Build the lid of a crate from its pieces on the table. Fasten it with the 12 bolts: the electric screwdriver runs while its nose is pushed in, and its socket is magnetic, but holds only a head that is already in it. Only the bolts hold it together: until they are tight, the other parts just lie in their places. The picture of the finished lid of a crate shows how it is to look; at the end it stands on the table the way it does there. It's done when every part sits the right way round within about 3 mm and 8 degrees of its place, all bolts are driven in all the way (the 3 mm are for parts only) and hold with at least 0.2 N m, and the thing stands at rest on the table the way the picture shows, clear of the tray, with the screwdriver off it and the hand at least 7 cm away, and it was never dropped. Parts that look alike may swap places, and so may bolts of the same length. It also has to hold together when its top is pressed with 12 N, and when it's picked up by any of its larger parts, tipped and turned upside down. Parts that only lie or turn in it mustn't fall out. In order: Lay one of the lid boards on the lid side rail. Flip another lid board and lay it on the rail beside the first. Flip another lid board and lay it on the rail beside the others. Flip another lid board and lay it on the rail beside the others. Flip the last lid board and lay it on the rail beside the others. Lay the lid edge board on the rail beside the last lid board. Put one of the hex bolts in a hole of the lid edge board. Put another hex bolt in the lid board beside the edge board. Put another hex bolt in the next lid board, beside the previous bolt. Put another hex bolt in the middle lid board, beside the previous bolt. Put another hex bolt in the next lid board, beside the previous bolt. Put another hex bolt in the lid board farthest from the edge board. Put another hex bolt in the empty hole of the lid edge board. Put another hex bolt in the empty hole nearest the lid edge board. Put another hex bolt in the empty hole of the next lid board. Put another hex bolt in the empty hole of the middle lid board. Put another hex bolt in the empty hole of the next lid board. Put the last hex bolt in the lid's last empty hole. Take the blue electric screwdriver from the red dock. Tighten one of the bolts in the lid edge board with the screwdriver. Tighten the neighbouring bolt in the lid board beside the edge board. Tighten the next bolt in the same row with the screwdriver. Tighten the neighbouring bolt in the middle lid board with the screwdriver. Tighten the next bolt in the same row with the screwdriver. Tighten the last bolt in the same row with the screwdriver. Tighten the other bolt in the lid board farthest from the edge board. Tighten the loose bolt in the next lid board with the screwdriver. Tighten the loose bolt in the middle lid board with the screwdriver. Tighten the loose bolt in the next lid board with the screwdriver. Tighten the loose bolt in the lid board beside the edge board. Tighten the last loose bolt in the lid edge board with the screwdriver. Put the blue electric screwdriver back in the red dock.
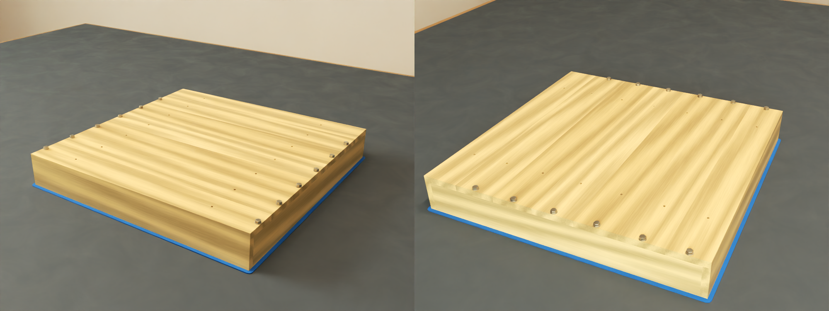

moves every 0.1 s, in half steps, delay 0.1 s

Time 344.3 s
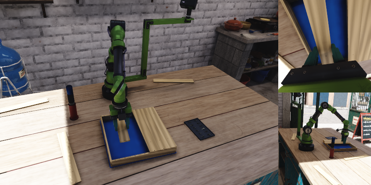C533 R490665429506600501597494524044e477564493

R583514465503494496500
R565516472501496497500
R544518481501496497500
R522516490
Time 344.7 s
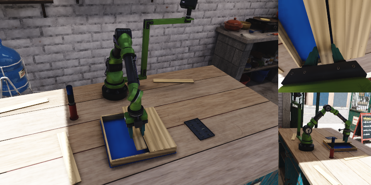C533 R507668422507600503596492529044e485571486

R506512494
hold
hold
hold
hold
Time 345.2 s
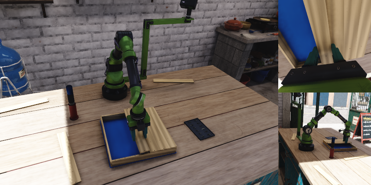C533 R508671421508600503595491529044e486574483

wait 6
R500504500
R498510501
R498514501
R500514500498500501500
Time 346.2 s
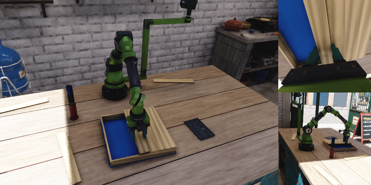C533 R508672421508600503595491529044e486574483

R501508502
R504504503
hold
R504500500
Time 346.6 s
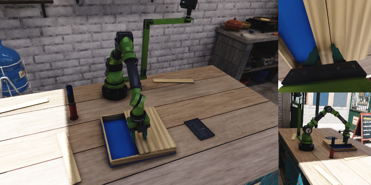C533 R508674421508600502595492529044e486574483

hold
R503500501
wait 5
R501500502500500500514
hold
hold
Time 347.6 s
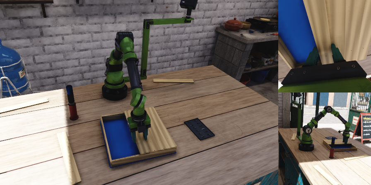C533 R509674421507600502595492529044e487574483

hold
hold
hold
R499498498
R499490498
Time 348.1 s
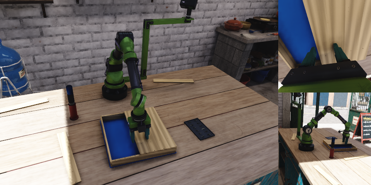C533 R509674421507600502595492529058e487574483

R500480500
R500470500
R500468500
R500474500
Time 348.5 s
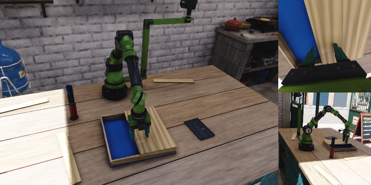C533 R509670421507600502595492529058e486573484

R500484500
hold
hold
hold
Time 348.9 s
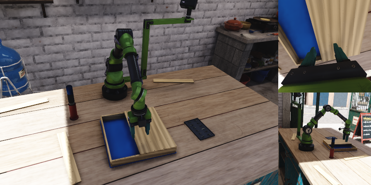C533 R509666421507600502595492529058e486572486

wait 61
R500498500
R498492501
R494482501500502500500
R481466503500504500500
R466450504500506500504
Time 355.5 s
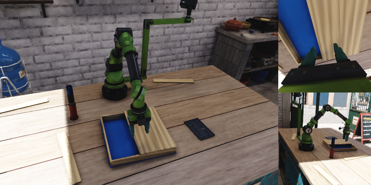C533 R508663421507600502596492528058e485571487

R450434508500508500500
R437424513500512500500
R430420517501514502500
R426422519501514502500
